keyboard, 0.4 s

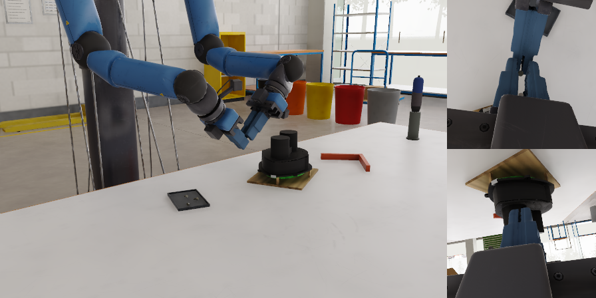R 44 263 1071, 54 70 47, -64 -1 77, 2. L 61 242 1085, -54 71 -45, -64 0 77, 13. Base. Camera 389, 0 25 97, 100 1 0

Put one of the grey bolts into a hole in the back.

R> x2 L> x13
